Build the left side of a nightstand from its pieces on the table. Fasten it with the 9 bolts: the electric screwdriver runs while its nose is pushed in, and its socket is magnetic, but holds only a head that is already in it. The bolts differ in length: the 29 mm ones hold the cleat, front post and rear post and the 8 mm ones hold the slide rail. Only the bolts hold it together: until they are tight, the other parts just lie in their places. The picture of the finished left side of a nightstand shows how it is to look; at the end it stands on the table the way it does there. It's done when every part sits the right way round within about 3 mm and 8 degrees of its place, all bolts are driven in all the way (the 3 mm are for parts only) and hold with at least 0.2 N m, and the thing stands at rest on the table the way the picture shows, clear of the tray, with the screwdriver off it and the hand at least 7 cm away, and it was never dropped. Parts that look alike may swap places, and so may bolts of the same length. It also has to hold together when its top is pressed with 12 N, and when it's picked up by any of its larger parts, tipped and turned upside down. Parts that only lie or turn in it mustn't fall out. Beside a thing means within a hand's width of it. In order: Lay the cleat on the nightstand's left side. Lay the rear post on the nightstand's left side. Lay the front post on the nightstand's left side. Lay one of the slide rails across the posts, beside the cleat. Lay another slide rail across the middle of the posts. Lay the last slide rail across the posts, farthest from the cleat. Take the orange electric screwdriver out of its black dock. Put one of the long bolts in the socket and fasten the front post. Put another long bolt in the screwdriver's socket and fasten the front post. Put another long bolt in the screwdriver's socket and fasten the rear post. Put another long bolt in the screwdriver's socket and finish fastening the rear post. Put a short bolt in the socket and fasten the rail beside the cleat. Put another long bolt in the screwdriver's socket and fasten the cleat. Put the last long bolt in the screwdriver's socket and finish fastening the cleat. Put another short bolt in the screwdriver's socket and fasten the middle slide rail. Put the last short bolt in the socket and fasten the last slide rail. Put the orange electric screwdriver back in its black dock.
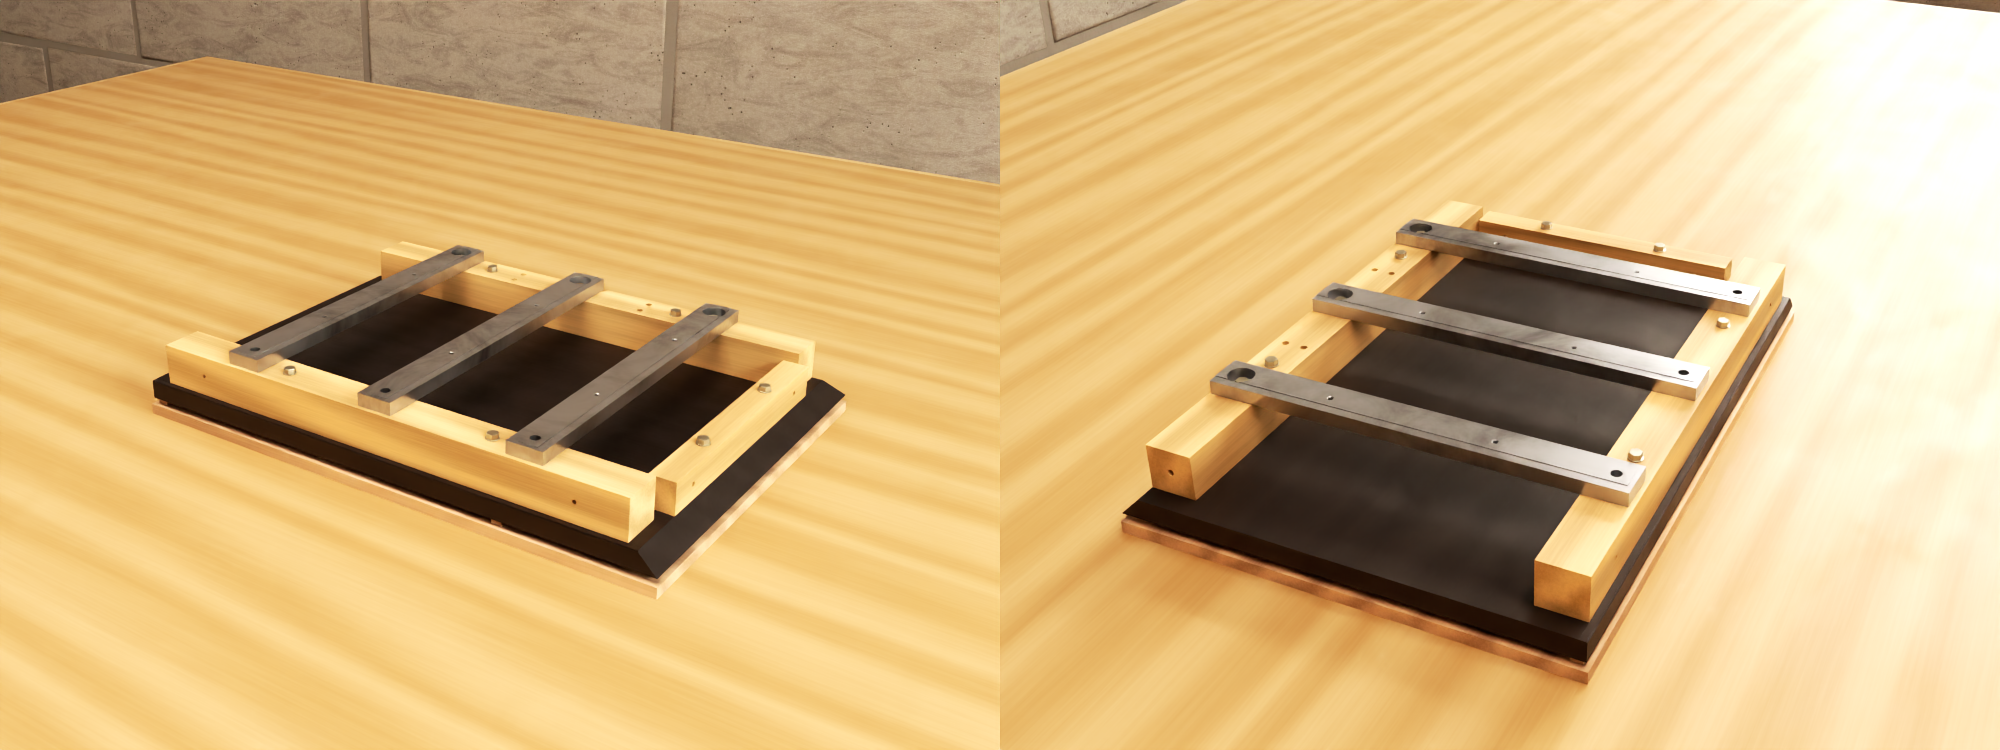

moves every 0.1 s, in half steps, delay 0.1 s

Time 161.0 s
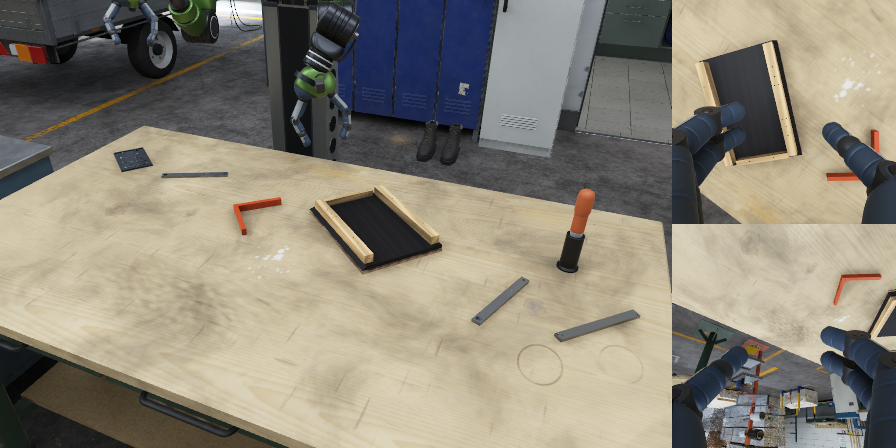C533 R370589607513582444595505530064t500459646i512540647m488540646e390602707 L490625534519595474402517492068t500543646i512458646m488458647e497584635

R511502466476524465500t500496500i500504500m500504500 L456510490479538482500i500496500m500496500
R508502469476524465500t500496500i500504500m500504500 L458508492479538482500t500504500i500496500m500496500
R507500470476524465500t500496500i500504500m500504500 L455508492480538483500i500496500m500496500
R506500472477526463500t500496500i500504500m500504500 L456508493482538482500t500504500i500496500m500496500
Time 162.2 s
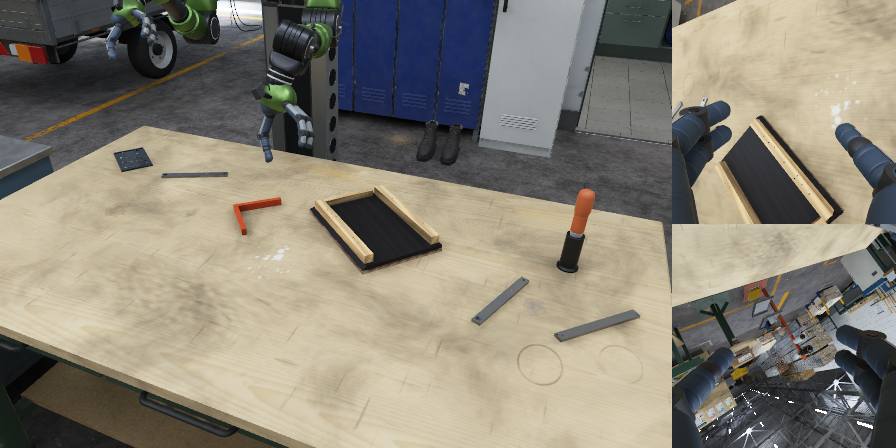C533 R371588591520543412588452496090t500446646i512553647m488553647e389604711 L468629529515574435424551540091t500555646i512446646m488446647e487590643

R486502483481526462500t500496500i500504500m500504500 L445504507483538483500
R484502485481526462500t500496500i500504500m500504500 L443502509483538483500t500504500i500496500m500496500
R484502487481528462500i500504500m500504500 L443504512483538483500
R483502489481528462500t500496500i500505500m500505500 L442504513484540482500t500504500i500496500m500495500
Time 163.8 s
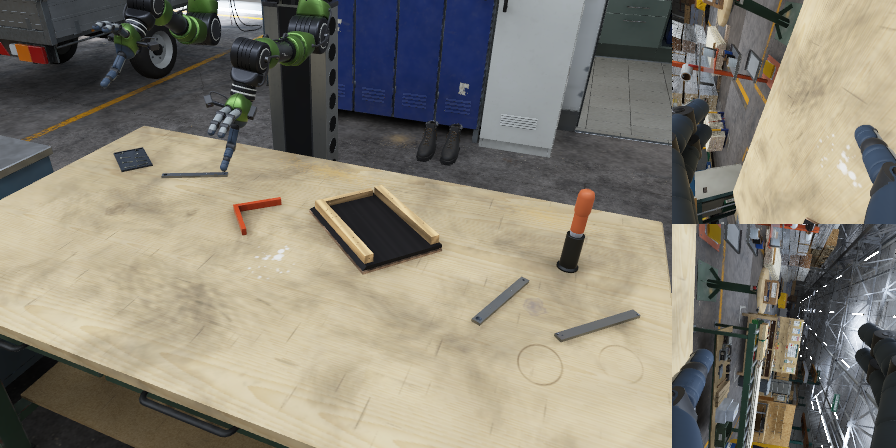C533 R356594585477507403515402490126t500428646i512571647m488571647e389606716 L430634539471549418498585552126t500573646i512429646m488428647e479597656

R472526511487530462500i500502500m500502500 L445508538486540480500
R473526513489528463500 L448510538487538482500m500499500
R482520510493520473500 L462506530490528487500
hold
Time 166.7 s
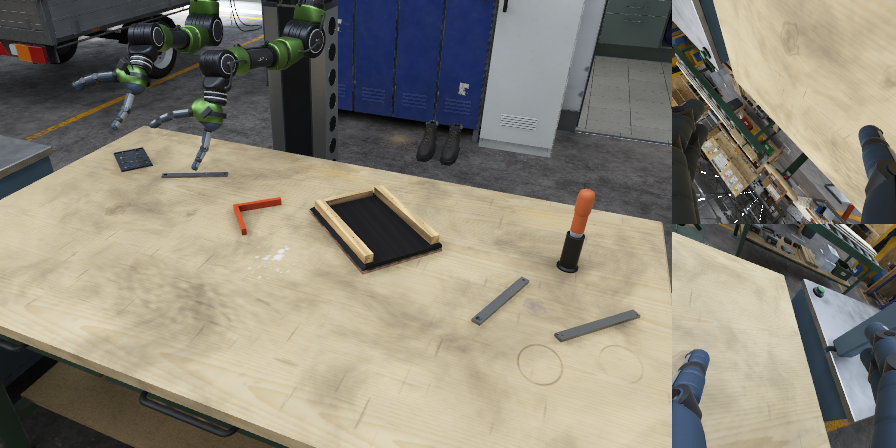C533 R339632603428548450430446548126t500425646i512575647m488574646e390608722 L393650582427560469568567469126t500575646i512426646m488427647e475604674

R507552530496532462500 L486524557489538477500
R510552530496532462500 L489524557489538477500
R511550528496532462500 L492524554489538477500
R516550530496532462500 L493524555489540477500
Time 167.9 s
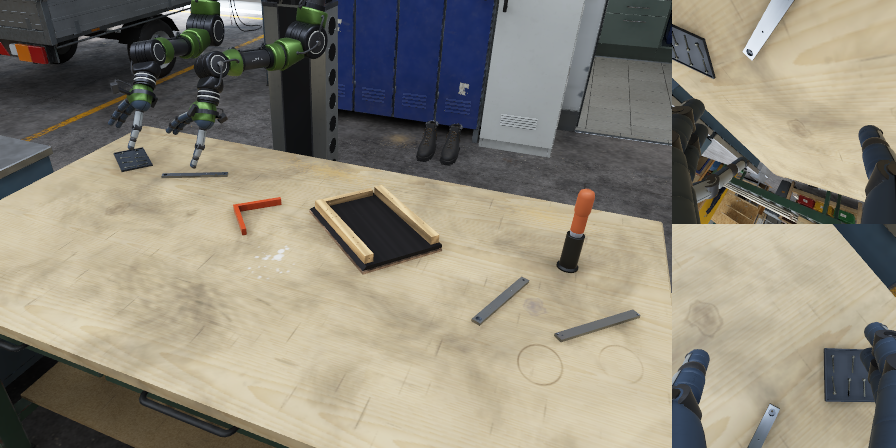C533 R348657616453586480448491585126t500425646i512575647m488574646e390609725 L391662608444583498550532419126t500575646i512426646m488427647e476607683

R530540521497532463500 L511522545489538477500
R534538520497532463500 L514520542487538476500
R535536521500532463500 L516520541487538476500
R537534520500534463500 L516520541487538476500
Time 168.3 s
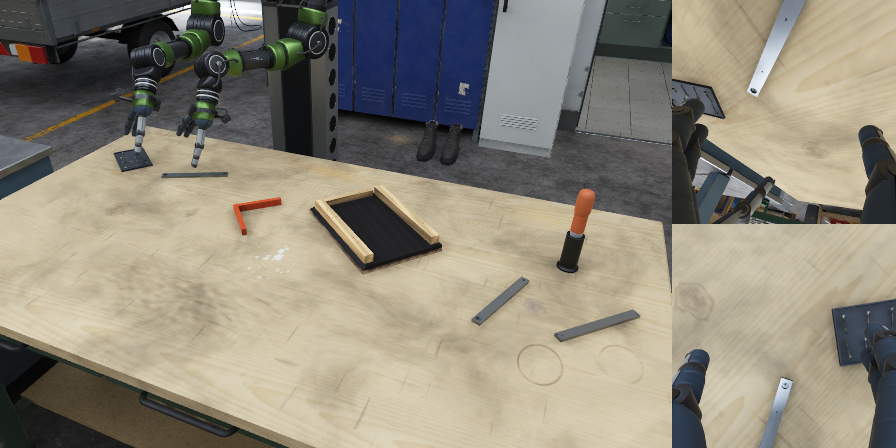C533 R353664619468594487463501593126t500425646i512575647m488574646e390609726 L393666615456590503535521409126t500575646i512426646m488427647e477608685

R537532520500534463500 L516518538487538476500
R538530518500534463500 L516516535487538476500
R538528515498532465500 L517516534487536476500
R537526514500530466500 L517514531487534479500
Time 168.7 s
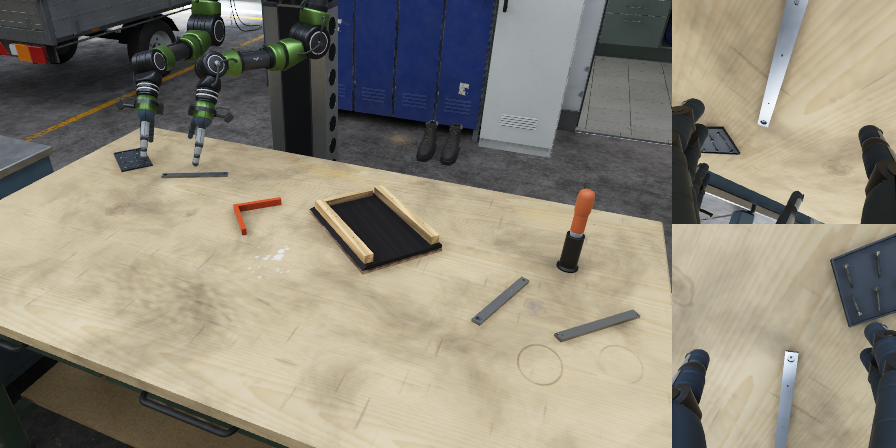C533 R359669622486599491482506598126t500425646i512575647m488574646e390609727 L396669620469595505517510402126t500575646i512426646m488427647e478609688

R533522513498526470500 L516512527490530482500
R526516511498520476500 L514508520491522486500
R518510507500514483500 L510504513494516489500
hold
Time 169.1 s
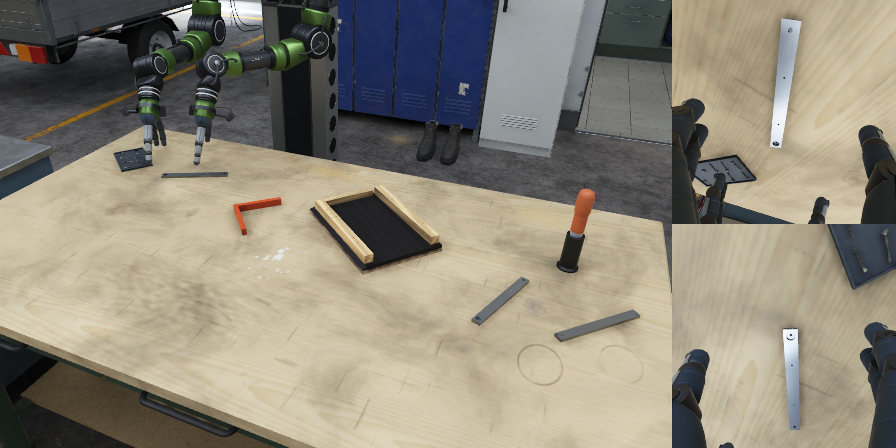C533 R364672624499600492496508600126t500425646i512575647m488574646e390610728 L398671624478598503504504400126t500575646i512426646m488427647e480609690

R506502503 L504500504
L503500503
R501500501500502500500
R501498501
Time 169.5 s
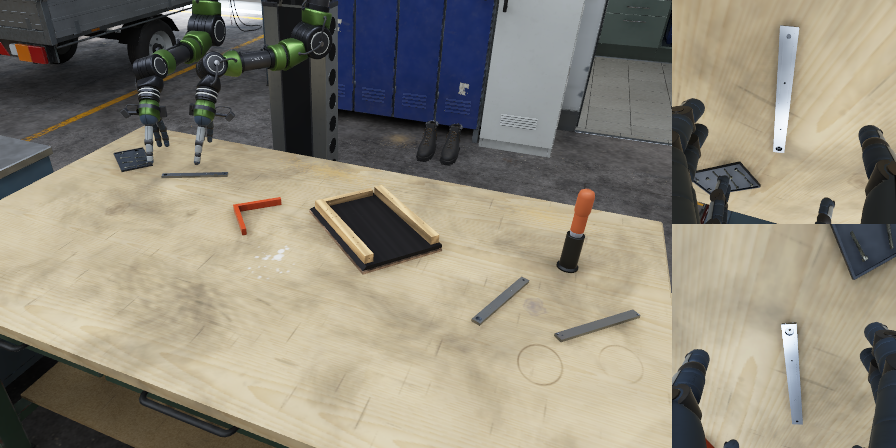C533 R365673624501600492497508600126t500425646i512575647m488574646e390610728 L399671624480598503502504400126t500575646i512426646m488427647e480609690

hold
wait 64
R501500501t500501501i500498501m500498501 Lt500498501i500502501m500501501
R503504503t500508503i500493502m500493502 L500500500t500494502i500506502m500505502
R504508501t500515505i500488504m500488504 L499502501t500487504i500510503m500510503
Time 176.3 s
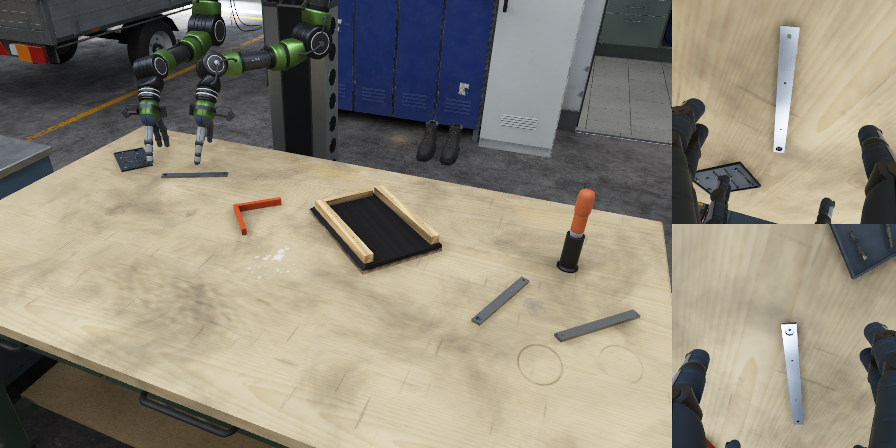C533 R365673624501600492498508600126t500427647i512573647m488572647e390610728 L399671624480598503502504400126t500573647i512428647m488427647e480609690

R507516501t500523505i500482504m500483504 L499506501t500480505i500516504m500516504
R507522501t500517503i500487503m500487503 L496510501t500482504i500514503m500514503
R510526501t500516502i500487502m500487502 L496512501t500482502i500514502m500514502
R510530501t500506499i500495500m500495500 L494512503t500492500i500506500m500506500
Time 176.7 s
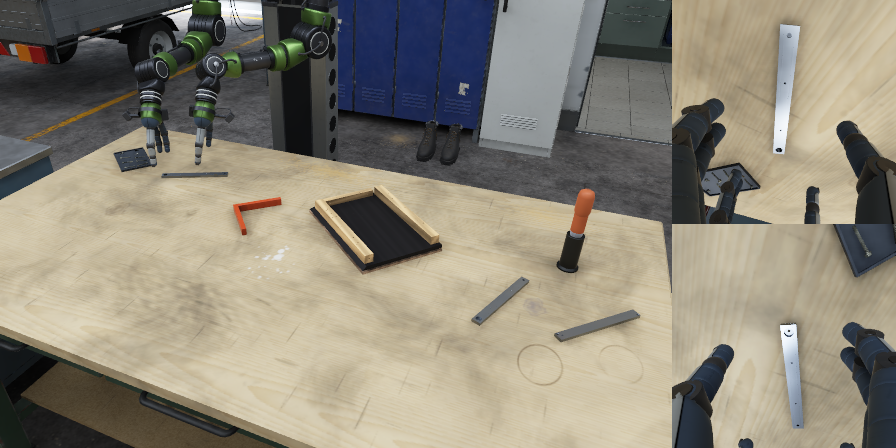C533 R365676624501600492498508600090t500449652i512556651m488555651e390609728 L398673624480598503502504400091t500552652i512444651m488444651e479609690

R511532500t500508499i500493500m500493500 L494512503t500491499i500508500m500508500
R510532501t500501498i500498499m500498499 L494514503t500498498i500503499m500502499
R511532503t500507498i500494499m500493499 L494514503t500493498i500507499m500507499
R511534503499498501500t500502498i500497498m500497498 L494514503t500498498i500503499m500503499
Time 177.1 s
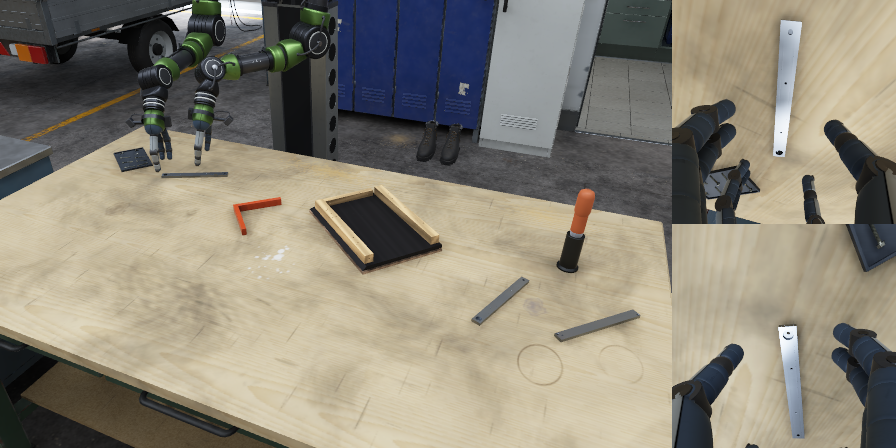C533 R367682624501600492498508600077t500455650i512550651m488549651e390609727 L397675624480598503502504400076t500544650i512452650m488451651e478609689

R510534501t500508497i500493498m500492498 L496514501t500491497i500508498m500508498
R507532501t500505497i500494497m500494497 L496512501t500495497i500506498m500506498
R507532501t500514496i500487497m500487497 L496512501t500487496i500512497m500512497
R507530501t500513495i500486496m500486496 L496512504t500482494i500519495m500519495
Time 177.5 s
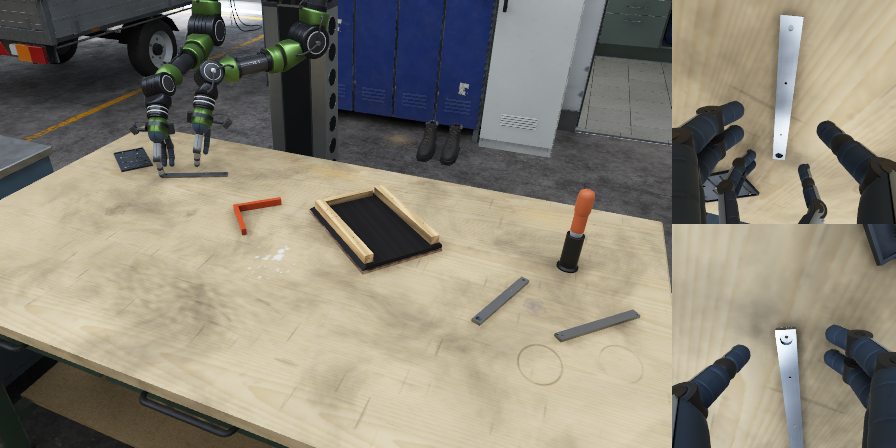C533 R368687624500600492497508600059t500464646i512540648m488539648e390609726 L396677624480598503502504400058t500535647i512460648m488460648e477608689

R507530501t500516495i500484497m500485496 L496510504499498501500t500477492i500523494m500523494
R504528501t500511496i500488497m500489496 L497508503t500483495i500519496m500519496
R501524501t500507496i500493497m500493496 Lt500508503i500497502m500498502
R503524503 L499502501
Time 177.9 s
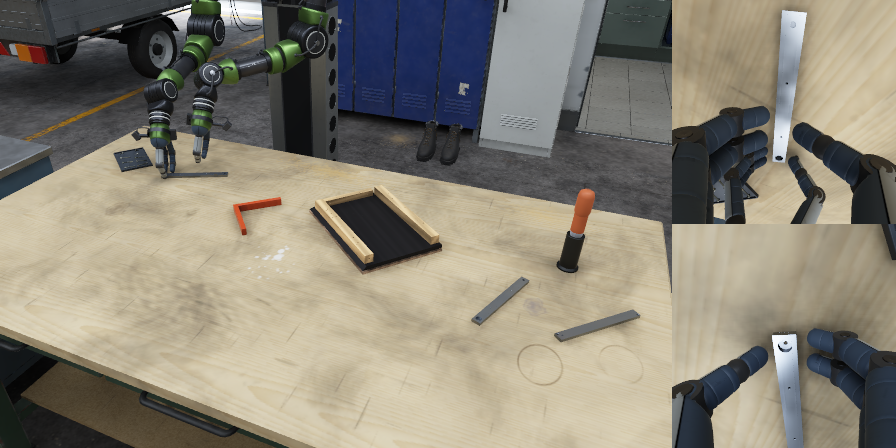C533 R369691624500600492497508600029t500480641i512527643m488524643e390609725 L395679625479598503503503400018t500516641i512481644m488480644e477608689

R501524501t500501497i500497498m500499497
R503522500t500500497i500497498m500500497
Rt500494492i500499492m500501491 Lm500498500
Ri500498492m500502491
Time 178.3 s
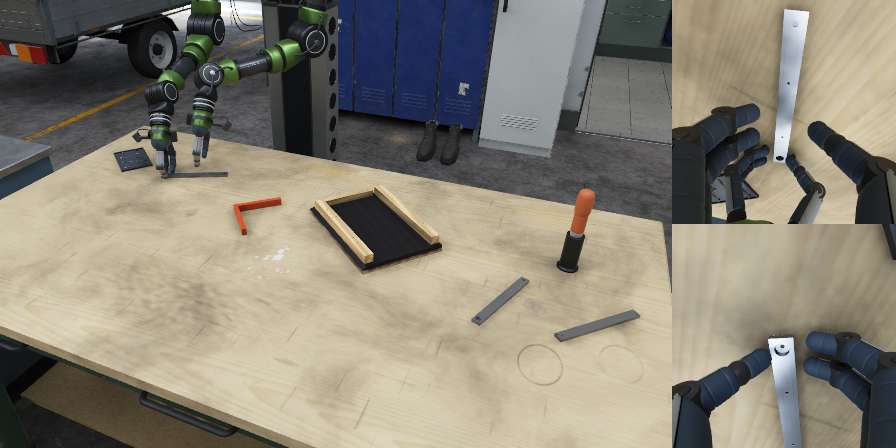C533 R369693625500600492497508600027t500480636i512526637m488523637e390608724 L395679625479598502503503400041t500529645i512471647m488472647e476608688

Rt500497493i500497491m500502491
Ri500497491m500500495
Ri500497494m500499499
R501496504499500499500i500499500m500498501
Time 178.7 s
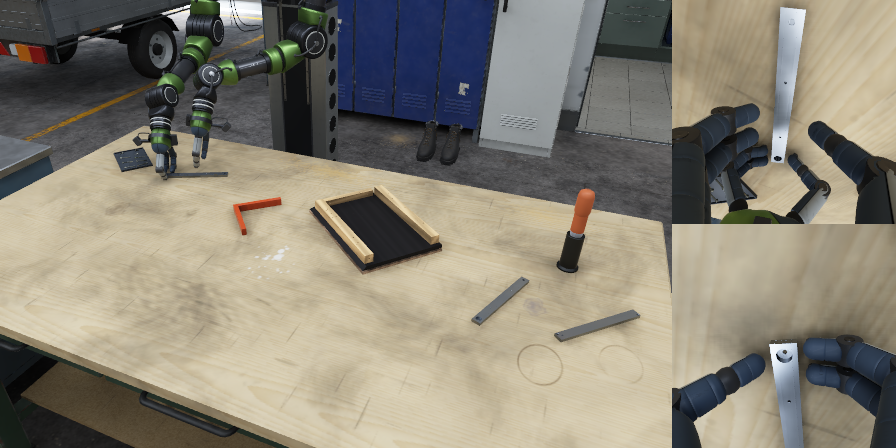C533 R369695624500600492497508600028t500477630i512521626m488523629e390609724 L395679624479598503503503400041t500530645i512471647m488471647e476608689

Ri500501505m500499502
L501500501
R500500500t500504500i500499503m500497501
Rt500505500i500496501m500495500
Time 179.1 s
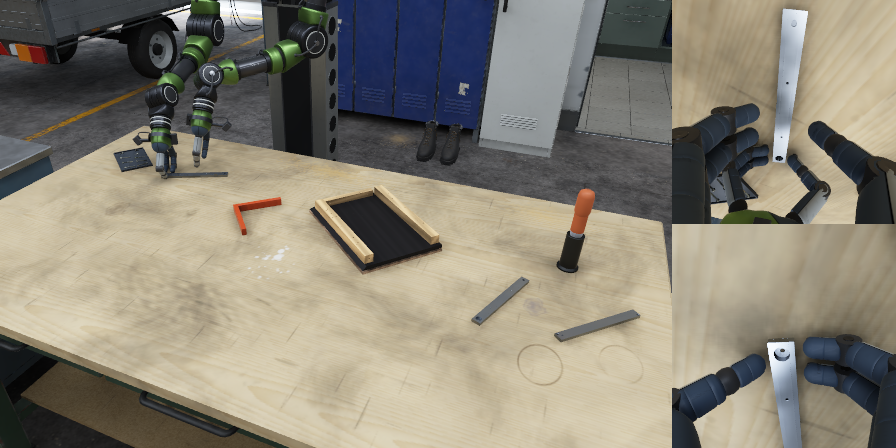C533 R369694624501600491497509600027t500478630i512522631m488522631e390609724 L395679625479598503503503400041t500530645i512471647m488471647e476608689

Rt500505500i500495500m500495500
Rt500505500i500495500m500495500
Rt500505500i500495500m500495500
Rt500505500i500495500m500495500
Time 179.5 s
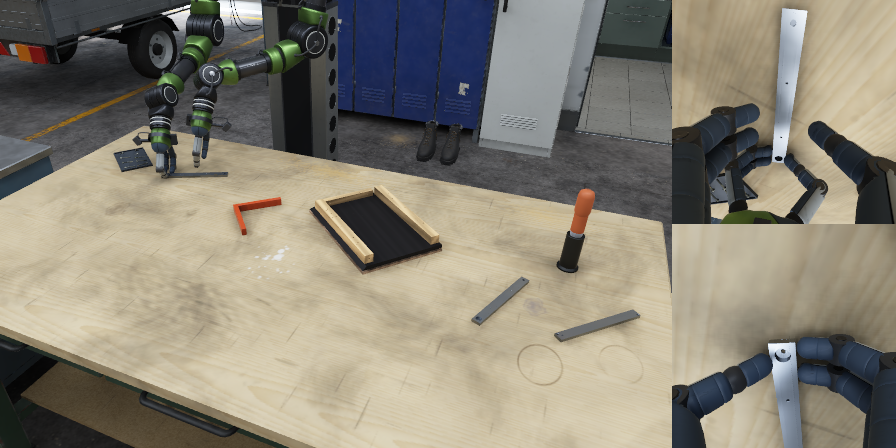C533 R369694624501600491497509600016t500484630i512517631m488516631e390608724 L395679625479598503503503400041t500530645i512471647m488471647e476608689

Rt500499500i500495500m500499500
Rt500502499i500499499m500498499
Rt500504497i500498498m500497498
hold
R501498501
R501498501i500498499m500497499
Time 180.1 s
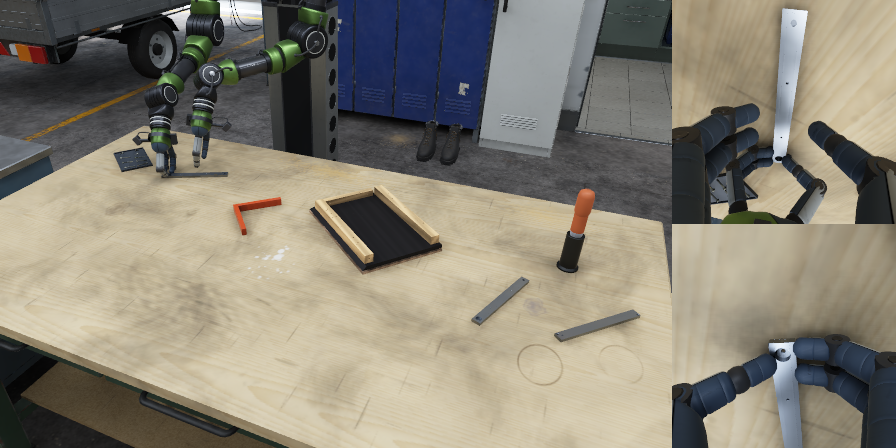C533 R369694624501600491497509600011t500487628i512515630m488515630e390609724 L395679625479598503503503400041t500530645i512471647m488471647e476608689

R501498501
hold
R501496501
Rt500503499i500498499
R503494500i500497499m500497499
Rt500504498m500496498
R503494500t500505498
R501494501500500503500t500505497i500496499m500495498
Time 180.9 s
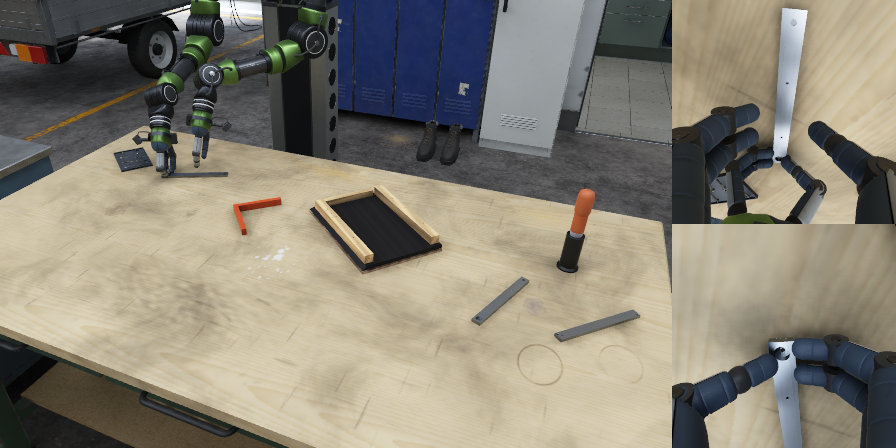C533 R369694624501600492497508600011t500487628i512514630m488514630e390609724 L395679625479598503503503400041t500530645i512471647m488471647e476608689

R501492501t500506497
R501490501499500504500t500507496i500495498m500494497
R501486501499500504500
R501484501500500506500t500508495i500494497
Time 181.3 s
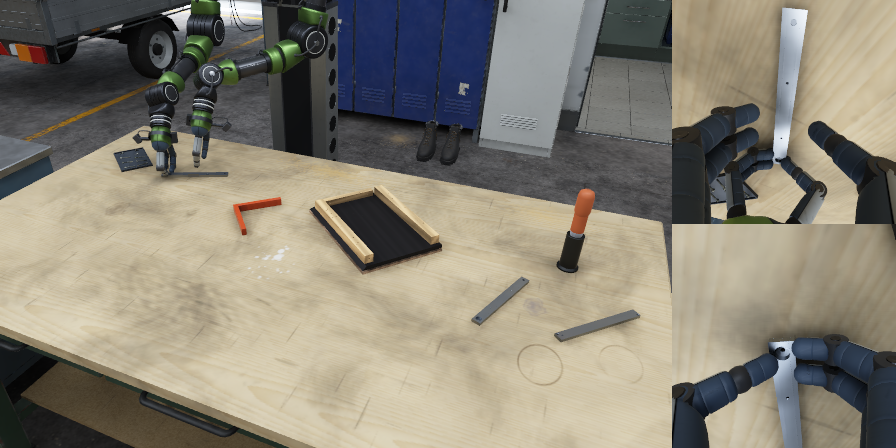C533 R369693624499600491497509600010t500487629i512514630m488514631e390609725 L395679625479598503503503400041t500530645i512471647m488471647e476608689

R503480500500500506500m500493496
R503478500499500507500
R503478500499500507500
R504478501500500508500
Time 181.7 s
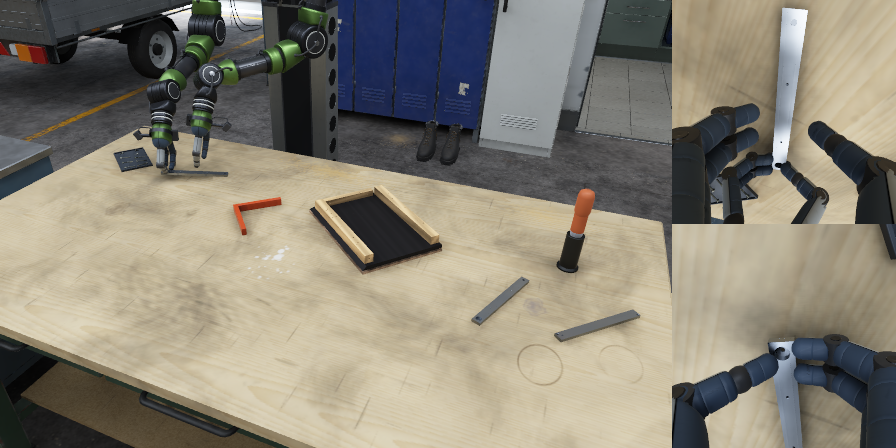C533 R369690624496600491497509600010t500487629i512514630m488514631e391609727 L395679625479598503503503400041t500530645i512471647m488471647e476608689

R504480501500500508500m500493497
R504482501
R504484501500500506500
R504488501
